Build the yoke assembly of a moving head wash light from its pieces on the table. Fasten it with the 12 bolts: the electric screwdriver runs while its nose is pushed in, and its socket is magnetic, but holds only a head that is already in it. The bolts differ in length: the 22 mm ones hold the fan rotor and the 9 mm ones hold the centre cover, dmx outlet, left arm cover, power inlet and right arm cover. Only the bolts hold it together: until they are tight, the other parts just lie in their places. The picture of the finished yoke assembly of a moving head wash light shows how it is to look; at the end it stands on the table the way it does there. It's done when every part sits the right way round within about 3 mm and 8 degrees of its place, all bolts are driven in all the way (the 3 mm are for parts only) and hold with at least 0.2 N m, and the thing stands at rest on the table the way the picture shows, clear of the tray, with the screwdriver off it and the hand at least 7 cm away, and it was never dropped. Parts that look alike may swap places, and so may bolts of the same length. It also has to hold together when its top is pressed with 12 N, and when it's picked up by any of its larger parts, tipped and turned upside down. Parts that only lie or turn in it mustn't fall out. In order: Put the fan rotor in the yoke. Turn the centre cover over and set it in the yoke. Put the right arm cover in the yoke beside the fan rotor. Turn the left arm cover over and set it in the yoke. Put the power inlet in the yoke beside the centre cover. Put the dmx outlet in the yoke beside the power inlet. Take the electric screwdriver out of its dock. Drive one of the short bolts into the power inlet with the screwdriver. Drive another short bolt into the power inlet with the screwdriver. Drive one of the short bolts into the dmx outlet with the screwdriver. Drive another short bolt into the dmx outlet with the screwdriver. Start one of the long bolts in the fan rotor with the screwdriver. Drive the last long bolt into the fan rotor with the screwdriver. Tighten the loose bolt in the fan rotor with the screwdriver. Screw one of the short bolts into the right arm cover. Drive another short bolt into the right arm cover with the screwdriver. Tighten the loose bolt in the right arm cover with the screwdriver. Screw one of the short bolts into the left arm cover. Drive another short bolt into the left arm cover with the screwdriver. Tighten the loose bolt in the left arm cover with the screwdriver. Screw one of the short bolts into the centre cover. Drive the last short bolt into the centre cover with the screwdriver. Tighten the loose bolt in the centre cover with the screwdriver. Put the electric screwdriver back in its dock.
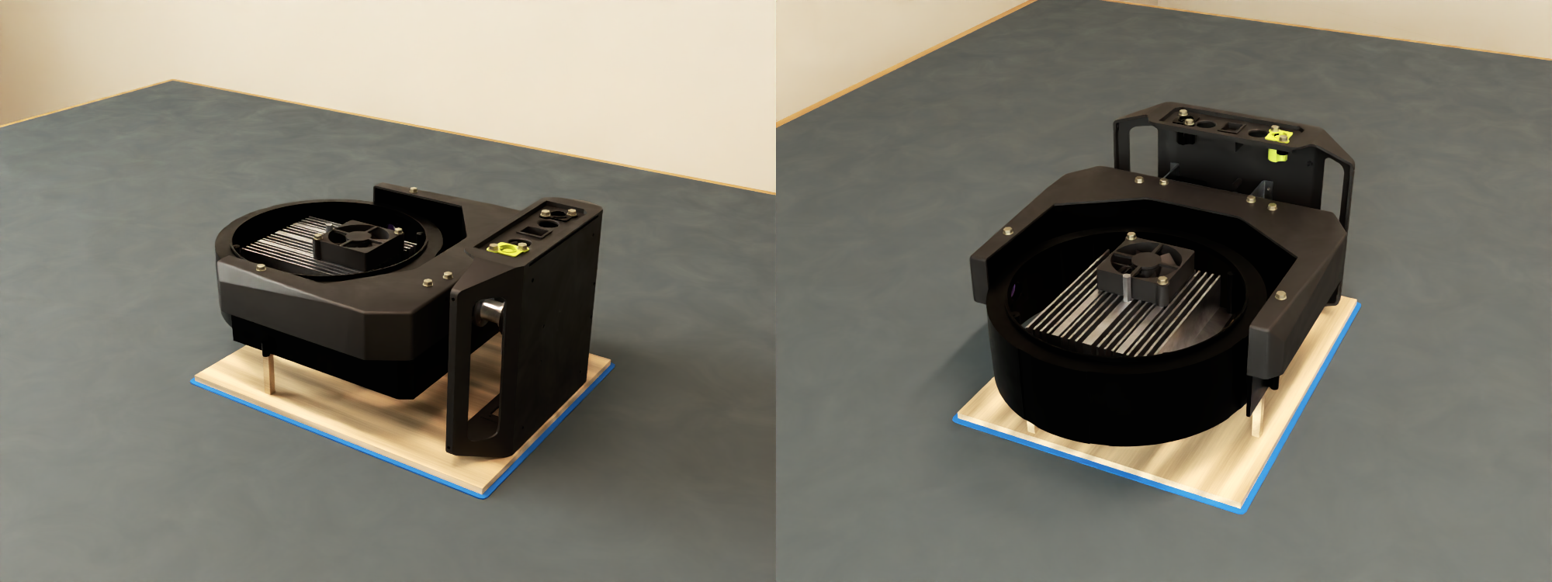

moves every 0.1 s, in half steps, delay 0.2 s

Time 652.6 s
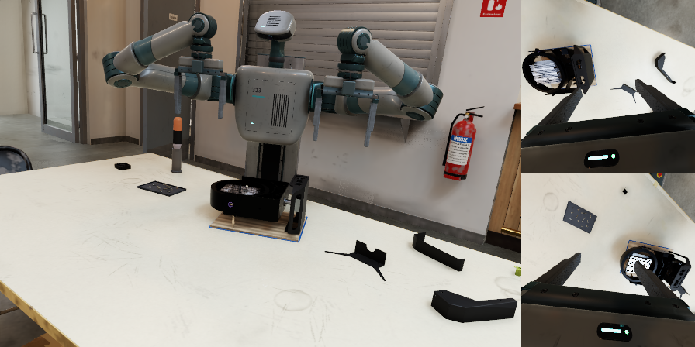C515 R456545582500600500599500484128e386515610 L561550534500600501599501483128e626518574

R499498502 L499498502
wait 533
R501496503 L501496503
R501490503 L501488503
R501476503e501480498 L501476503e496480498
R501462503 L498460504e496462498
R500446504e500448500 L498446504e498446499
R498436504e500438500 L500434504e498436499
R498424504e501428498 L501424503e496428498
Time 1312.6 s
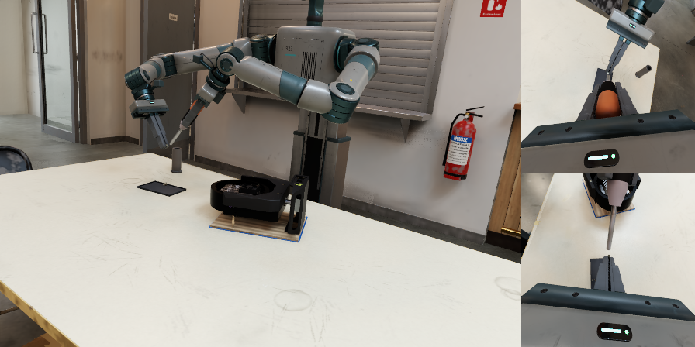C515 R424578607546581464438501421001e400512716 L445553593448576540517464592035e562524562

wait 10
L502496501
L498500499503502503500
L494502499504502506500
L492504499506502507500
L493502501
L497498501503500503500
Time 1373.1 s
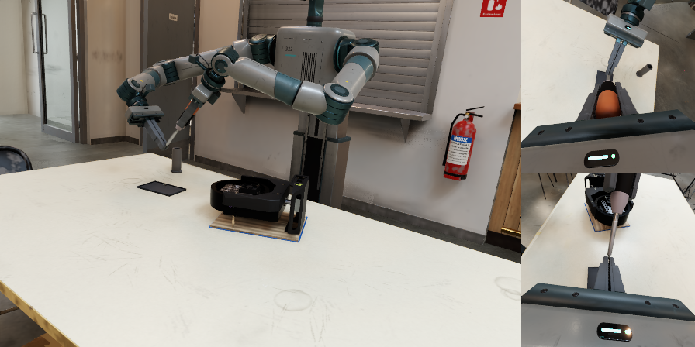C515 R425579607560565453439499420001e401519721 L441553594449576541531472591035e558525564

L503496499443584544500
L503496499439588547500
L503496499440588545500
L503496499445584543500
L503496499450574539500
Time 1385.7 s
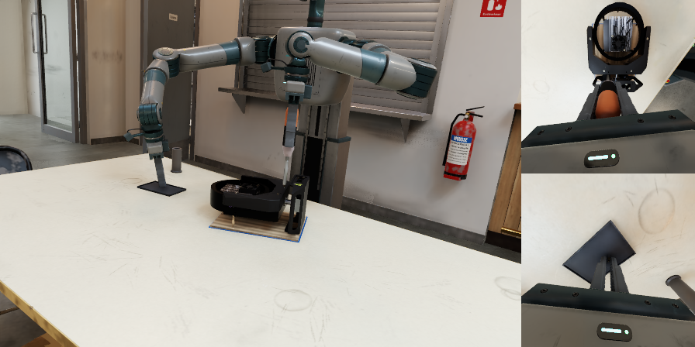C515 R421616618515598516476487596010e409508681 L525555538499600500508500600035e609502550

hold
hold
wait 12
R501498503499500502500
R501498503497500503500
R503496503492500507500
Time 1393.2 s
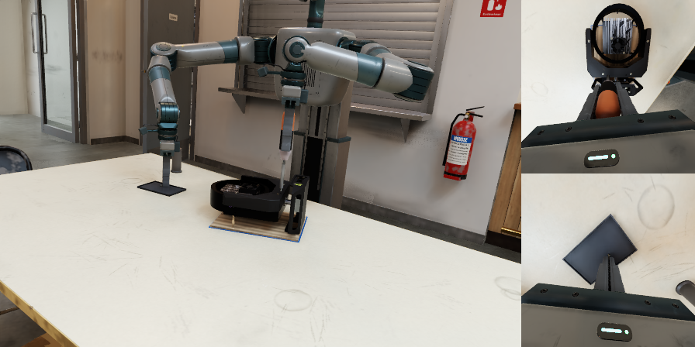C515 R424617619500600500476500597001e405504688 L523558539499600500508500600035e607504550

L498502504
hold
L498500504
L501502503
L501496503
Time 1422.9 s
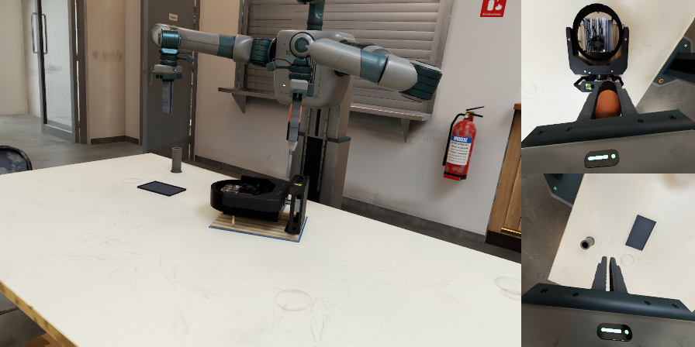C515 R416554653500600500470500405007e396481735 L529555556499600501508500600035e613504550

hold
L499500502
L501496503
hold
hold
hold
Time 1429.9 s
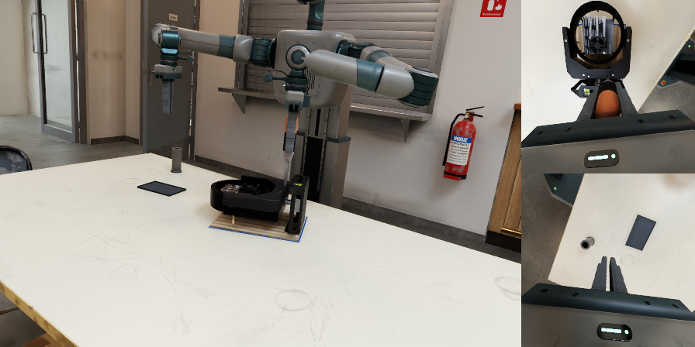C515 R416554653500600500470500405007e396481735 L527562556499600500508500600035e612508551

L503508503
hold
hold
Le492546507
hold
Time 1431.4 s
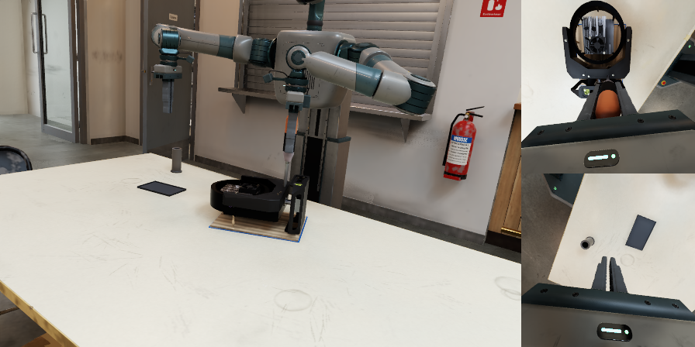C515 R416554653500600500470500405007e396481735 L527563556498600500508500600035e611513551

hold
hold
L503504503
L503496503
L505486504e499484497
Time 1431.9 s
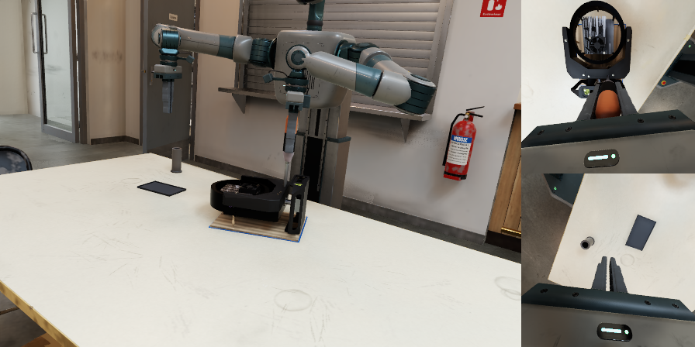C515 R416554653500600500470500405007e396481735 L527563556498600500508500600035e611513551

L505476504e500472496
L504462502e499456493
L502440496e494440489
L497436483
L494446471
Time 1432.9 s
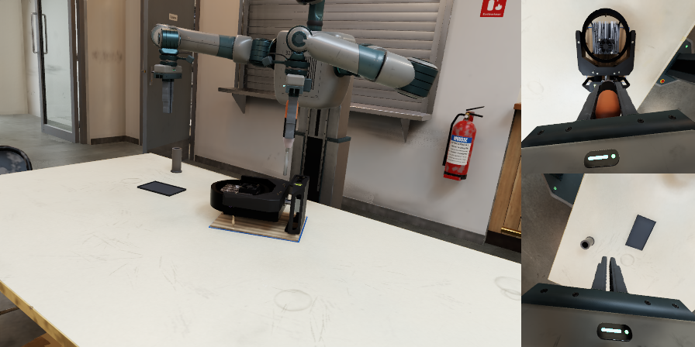C515 R416554653500600500470500405007e396481735 L526551546499600501508499600035e609502549

L499516469
L501512483
L501504494
hold
hold
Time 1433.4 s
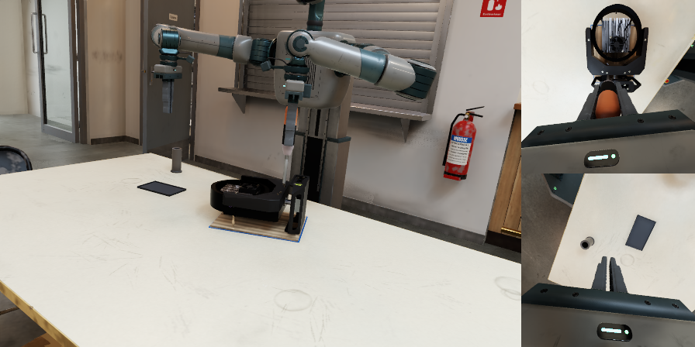C515 R416554653500600500470500405007e396481735 L525555539499600501508499600035e609503550

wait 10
L501500503
L497508503
L493518501
L493524501
L496522500e493506501
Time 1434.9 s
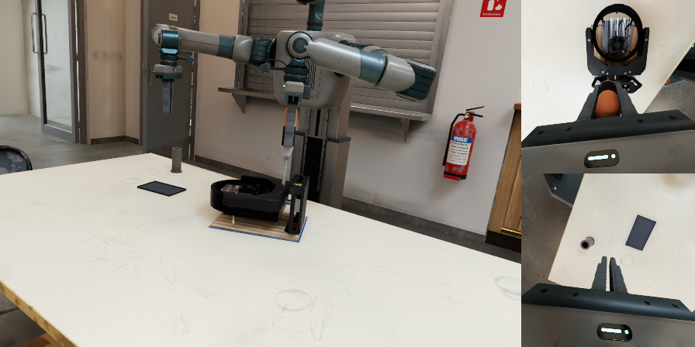C515 R416554653500600500470500405007e396481735 L524556539499600501508500600035e608504550

L499514502
hold
hold
hold
hold
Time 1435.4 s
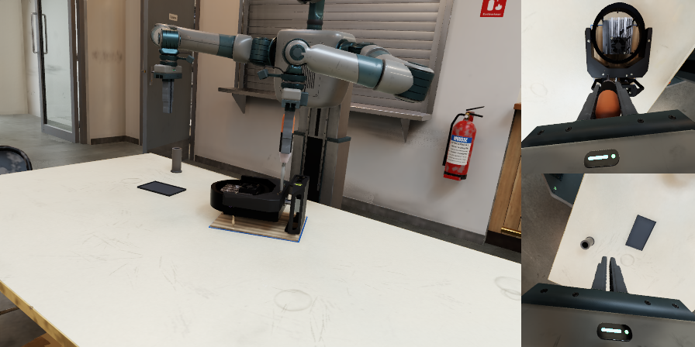C515 R416554653500600500470500405007e396481735 L524560539499600501508500600035e608504550

hold
L501496503
L501500503
L501502503
L499504502
L500502500
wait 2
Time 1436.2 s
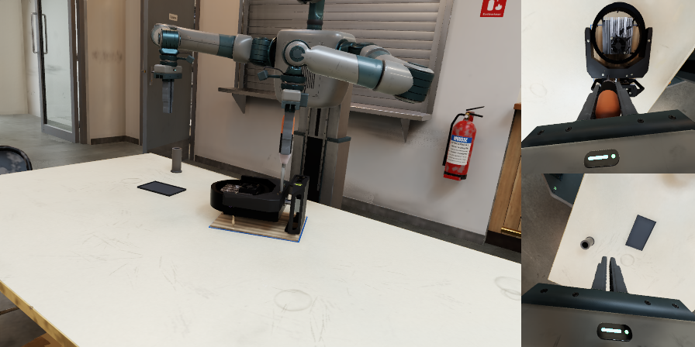C515 R416554653500600500470500405007e396481735 L523561539499600501508500600035e608505550

hold
hold
hold
hold
L501502503
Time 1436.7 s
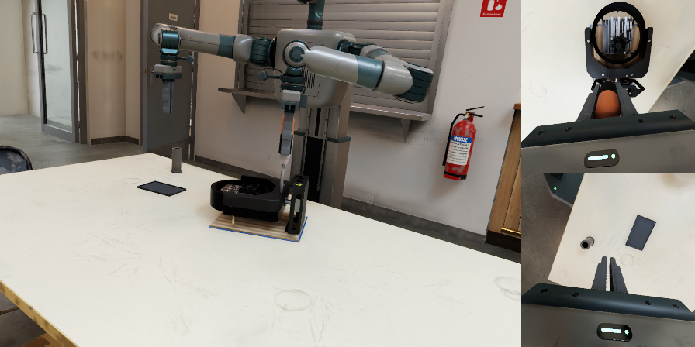C515 R416554653500600500470500405007e396481735 L523561539499600501508499600035e608505550

L501506503
hold
L500506500
L500506500
L500508500
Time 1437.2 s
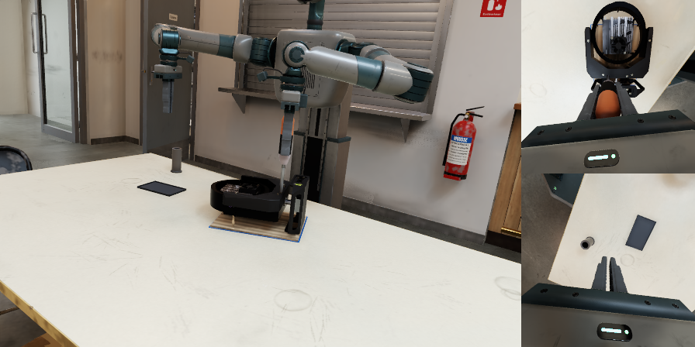C515 R416554653500600500470500405007e396481735 L523561539499600500508500600035e608505550

hold
hold
L502506501
hold
L502508501
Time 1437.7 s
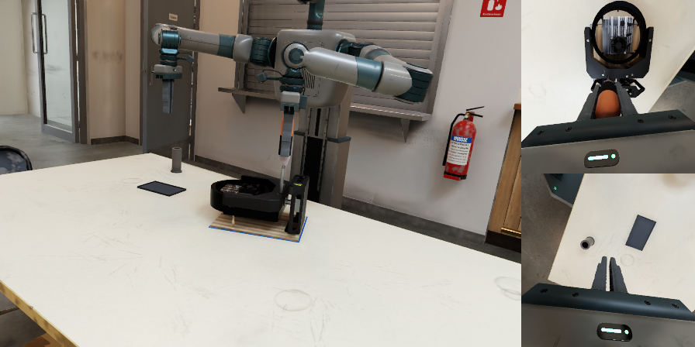C515 R416554653500600500470500405007e396481735 L523562539499600501508499600035e607505550

hold
hold
hold
L501506503
L501508503
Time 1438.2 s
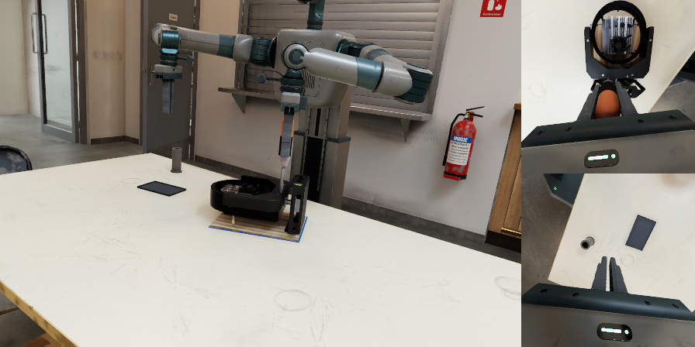C515 R416554653500600500470500405007e396481735 L523562539499600501508499600035e607506550

hold
hold
hold
L500508500
hold
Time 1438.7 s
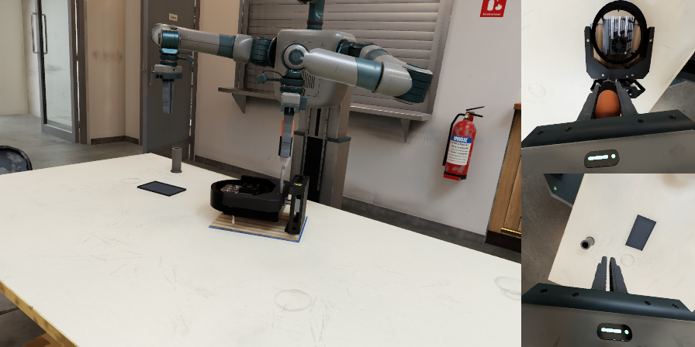C515 R416554653500600500470500405007e396481735 L523562539499600500508500600035e607506550

hold
hold
hold
hold
Le496530505
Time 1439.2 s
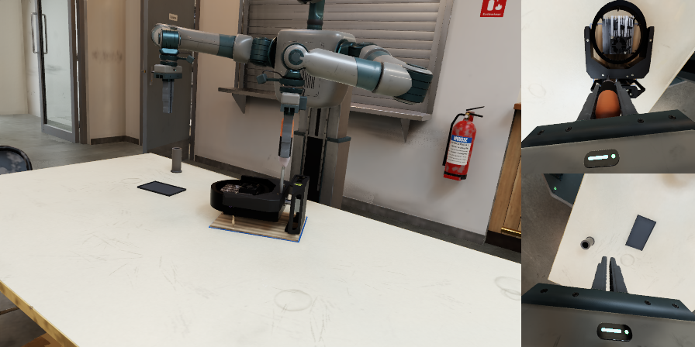C515 R416554653500600500470500405007e396481735 L523563539499600501508499600035e607506550

hold
hold
hold
hold
hold
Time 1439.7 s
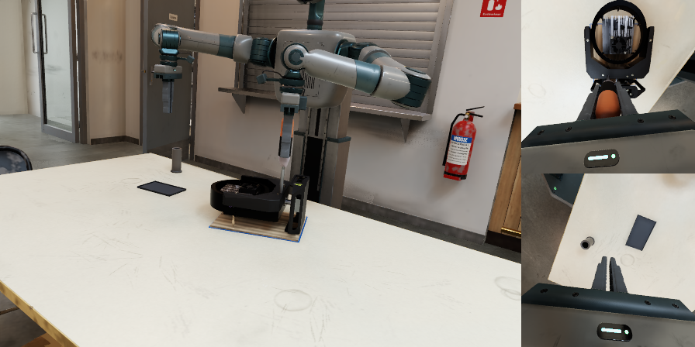C515 R416554653500600500470500405007e396481735 L523563539499600501508499600035e607509550

hold
hold
hold
hold
hold
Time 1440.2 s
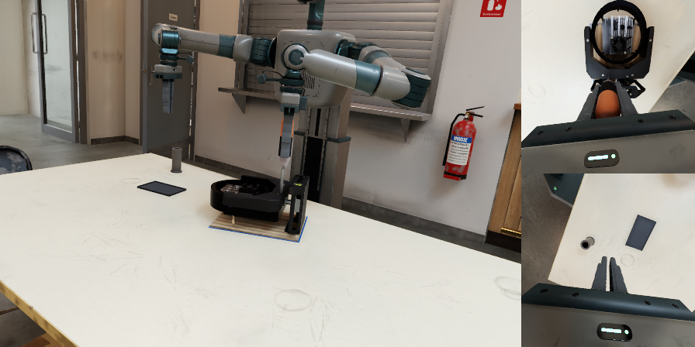C515 R416554653500600500470500405007e396481735 L523563539499600501508499600035e607509550

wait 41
L502504501
L502498501
L502490501
L500484500
L500474500
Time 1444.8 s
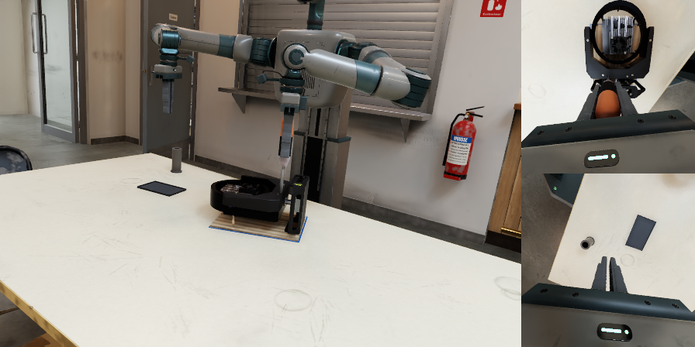C515 R416554653500600500470500405007e396481735 L523562539499600501508499600035e607509550

L502456501
L501434503e497452492
L504420506e497436492
L503414503e495424491
L500418500e492430494
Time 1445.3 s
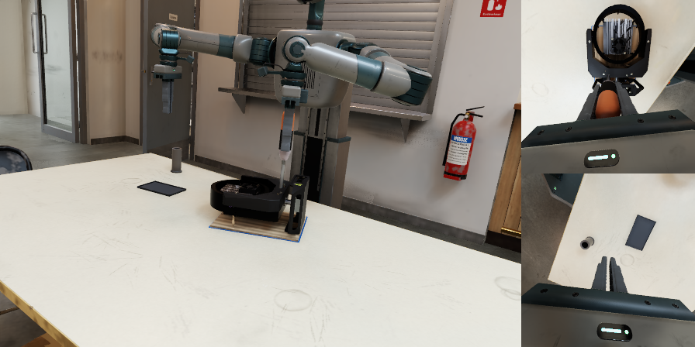C515 R416554653500600500470500405007e396481735 L523555539499600500508500600035e607502549

L501434498
L500450500
L504470502
L504484502
hold
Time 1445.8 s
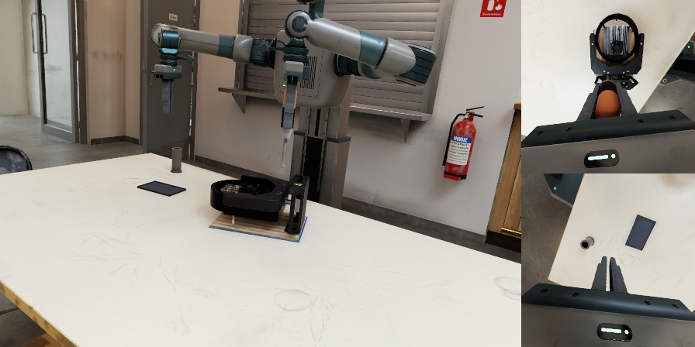C515 R416554653500600500470500405007e396481735 L523541539499600501508500600035e606492549

hold
hold
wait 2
B500495500
B500482500
B500466501
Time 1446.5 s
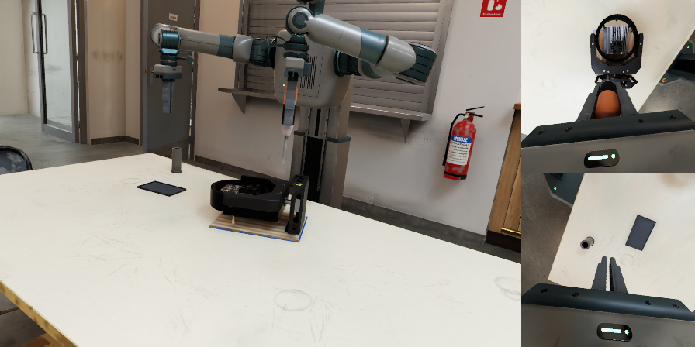C515 R416554653500600500470500405007e396481736 L523540539499600501508500600035e606492549

B499452501
B499443501
B499440500
B499442501
B499449501
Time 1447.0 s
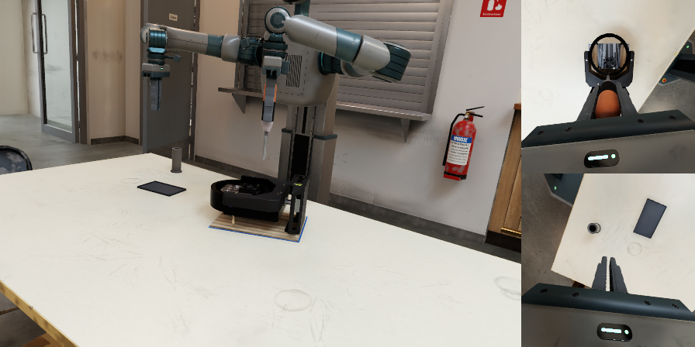C515 R397555668500600500470500404007e377481750 L504540554499600500508500600035e587492564

B499461501
B500476500
hold
hold
hold
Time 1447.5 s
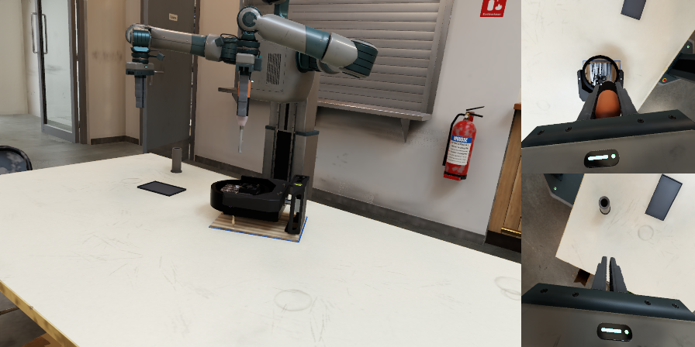C515 R383554678500600500471500404007e363481760 L490540565499600500507500600035e575492575

hold
hold
hold
hold
hold
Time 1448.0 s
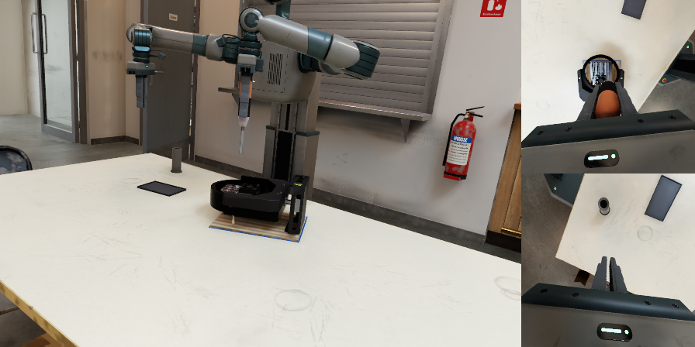C515 R384554678500600500471500404007e364481760 L491540564499600500507500600035e575492574

L504496500
hold
hold
hold
hold
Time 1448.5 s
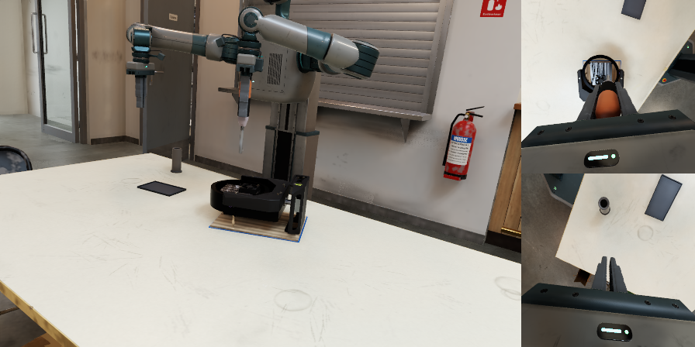C515 R384554678500600500471500404007e364481760 L491540564499600501507500600035e575492574

R501498503 L501496503
R495498506500504500500 L497498512500502500500
R487500514500508500500 L489502524500506500500e487492499
R472500529500518500500 L475504546500512500500e477482498
R458500545500526500500 L461504566500518500500
R445498554500534500500 L449504589500524500500
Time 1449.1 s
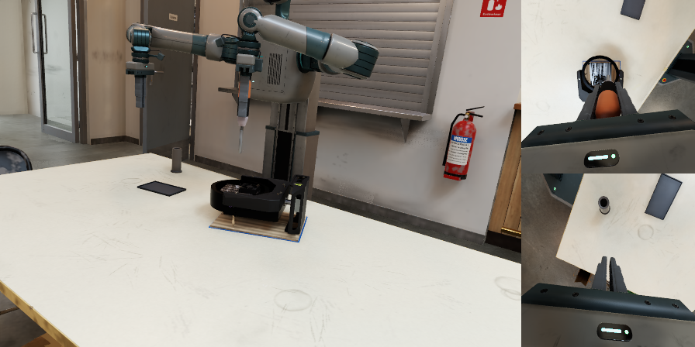C515 R383554679500600500468500405007e364481763 L490541566499600501509500600035e573491574

R439500558499536502500 L439508604500528500500
R442496550499534502500 L434512611500530500500
R450494543499528502500 L431514609500530500500e415506503
R462494531500520500500e506506529 L428516610502530501500
R475496522500514500500 L425516611502530501500e400506512
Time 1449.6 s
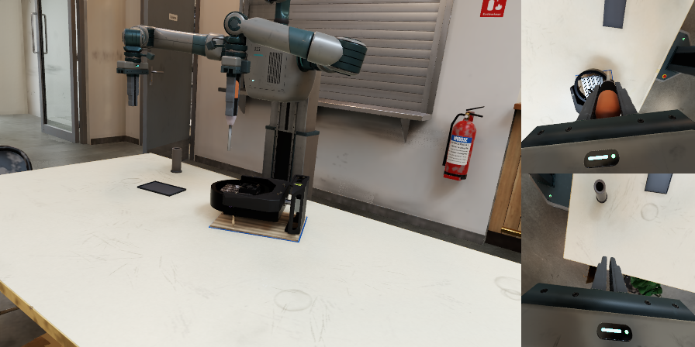C515 R372554688500600500449500414007e365482773 L480543583499600500525500597035e564491574

R487498514500508500500e501508507 L429518613502530501500
L433512613502530501500
L439516615502532501500
L439514615500532500500
L438512612499532502500
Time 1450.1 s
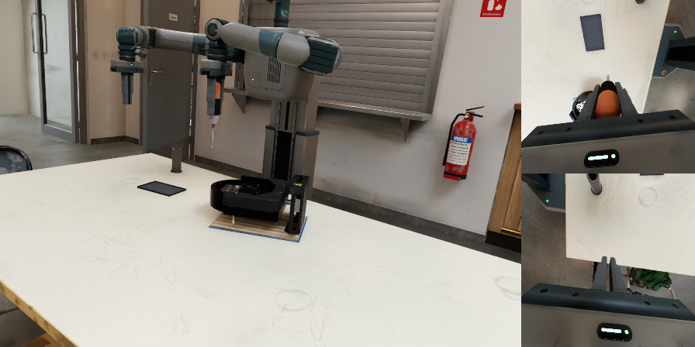C515 R366554693500600500440500420007e366483778 L463547609500600501548499588035e539493577

L437512610499530502500
R503498499 L438510608501530503500
L436510607502530501500
L432512610502532501500
L430514611500532500500
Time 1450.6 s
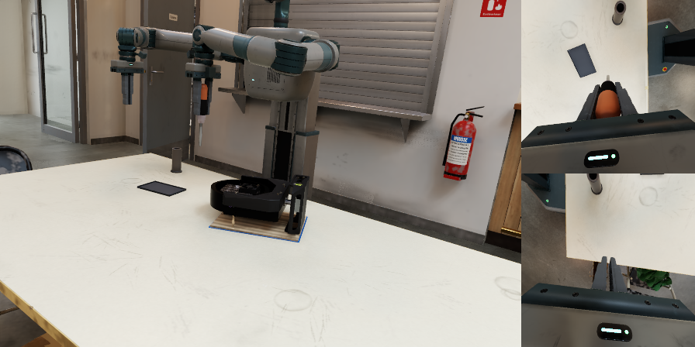C515 R366554693500600500440500420007e366483778 L450551632500600501566500575035e517495586

L430514615500530500500
L431510614499530502500
L435510609501528503500
L442508599501528503500
L451506583502524501500
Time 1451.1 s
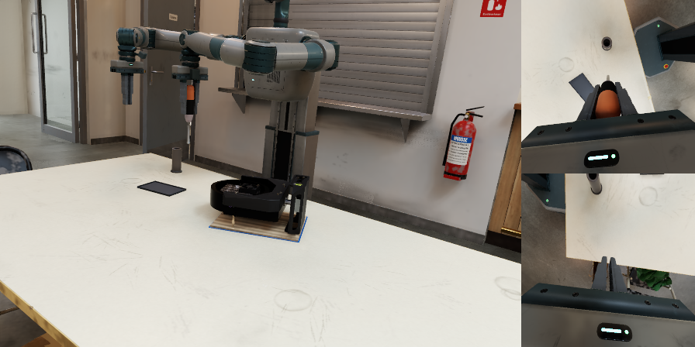C515 R366554693500600500440500420007e366483778 L434554656500600501582499558035e495496601

L461502566502520501500
L471500548501514503500
L483500532
L492498518499504502500
hold
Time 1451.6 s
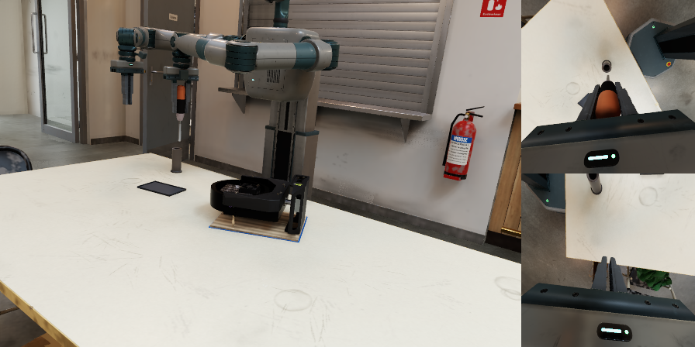C515 R366554693500600500440500420007e366483778 L425556671500600502589499545035e485497612

hold
hold
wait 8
L502504505
L500516509
L498534514
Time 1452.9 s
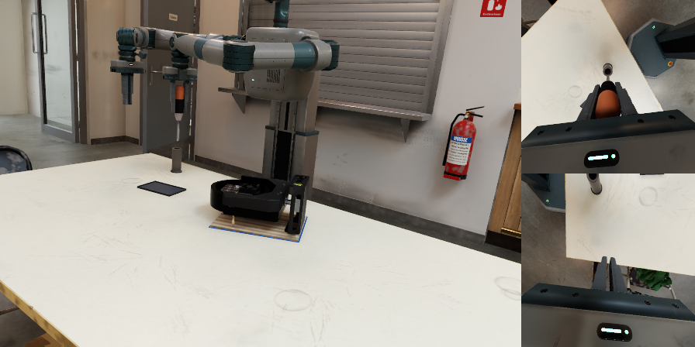C515 R366554693500600500440500420007e366483778 L424556673500600501590500544035e484497613

L497548516
L499560513
L501568507
L505574502
L507578499
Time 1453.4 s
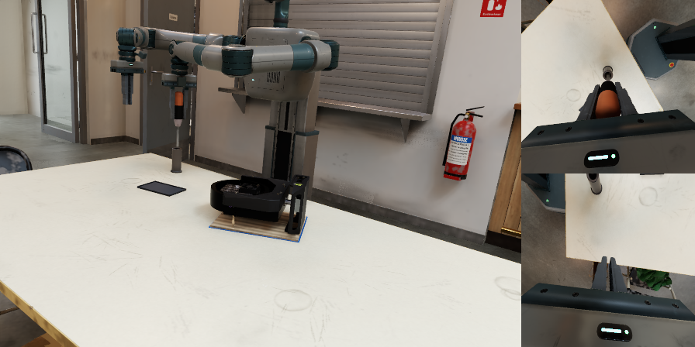C515 R366554693500600500440500420007e366483778 L423566675500600501590499544035e483503615

L507576499
L505568498
L503550499
L503534499
L500516500
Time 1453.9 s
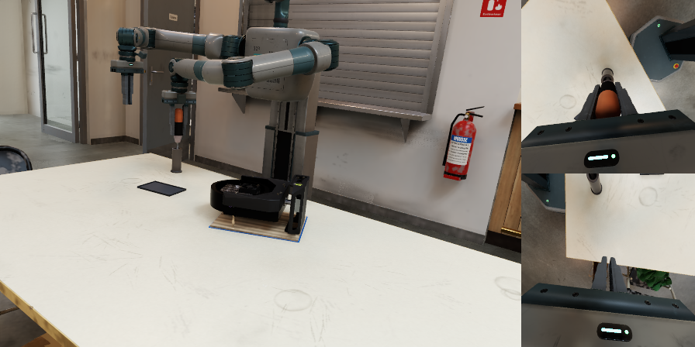C515 R366554693500600500440500420007e366483778 L423582675500600501590499544035e484512616

hold
L502498501
hold
hold
hold
hold
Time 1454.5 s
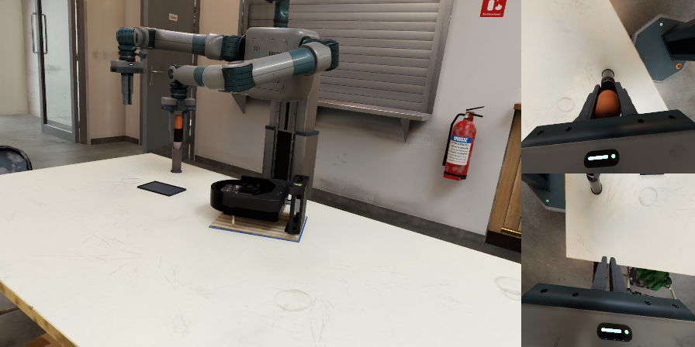C515 R366554693500600500440500420007e366483778 L423586675500600501590500544035e485514616

hold
L502496501
L502498501
L502500501
L502500501
L502500501
L502500501
L502500501
L501502498
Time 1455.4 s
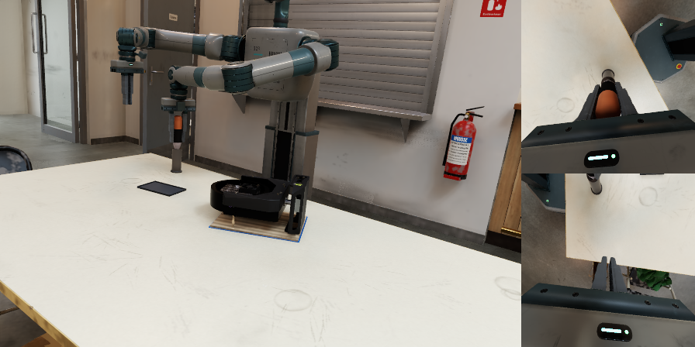C515 R366554693500600500440500420007e366483778 L423587675500600501590500544035e484514616

L501502498
L503502499
L503494499
L503494499
hold
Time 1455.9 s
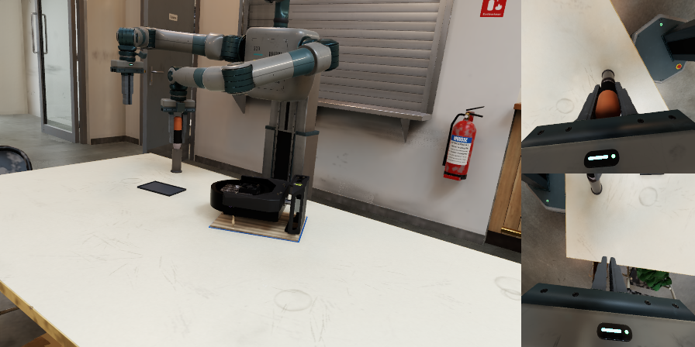C515 R366554693500600500440500420007e366483778 L423588675500600502590499544035e484515616

hold
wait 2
L503498499500500500527
hold
L503498499
hold
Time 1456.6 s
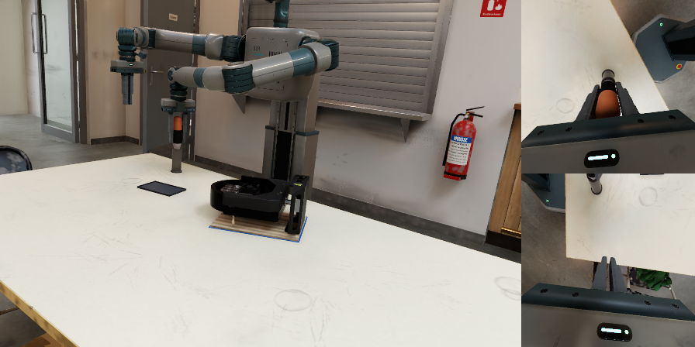C515 R366554693500600500440500420007e366483778 L422587675500600502590499544062e485514616

hold
L503492499
L503482499
L504460500
L505440502
L505420502
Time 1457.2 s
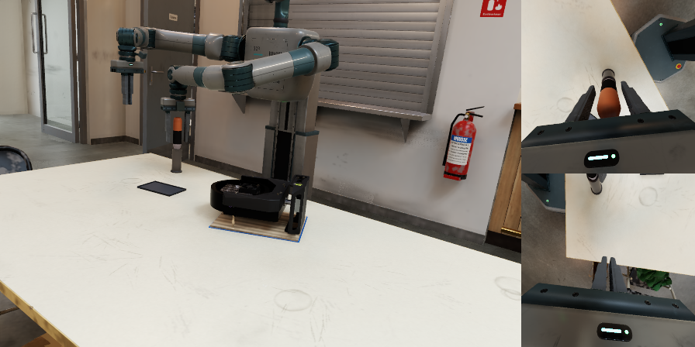C515 R366554693500600500440500420007e366483778 L422585675500600502590499544062e484513616

L503406503500502500500
L503402503
L502404505
L503418503
L503434499
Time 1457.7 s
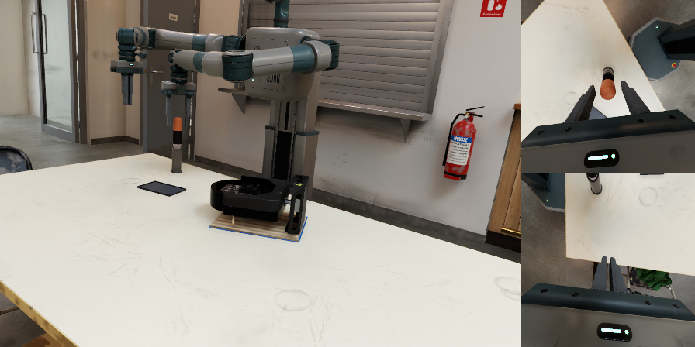C515 R366554693500600500440500420007e366483778 L423567675500600502590499543062e483502615

L505452498
L505466498
L504480500
hold
hold
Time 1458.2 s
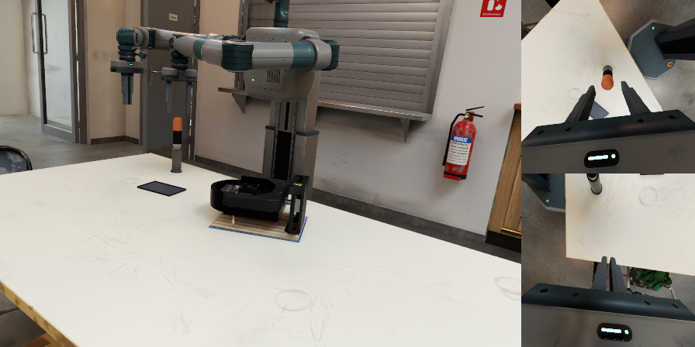C515 R366554693500600500440500420007e366483778 L423557675500600502590499543062e482496614

hold
hold
hold
hold
hold
